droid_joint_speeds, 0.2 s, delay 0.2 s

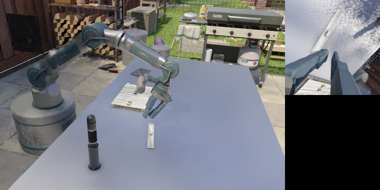R joints 2 48 66 -13 88 -121, 630 -75 77, -36 -21 -91, -77 -48 42, 13. Torso joints 6. Base. Camera 846 -1002 668, -22 86 -45, 96 27 4

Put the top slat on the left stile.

[0.14, 0.30, -0.46, 0.12, 0.20, 0.35, 0.85, 0.000, 0.000, 0.000, 0.00]
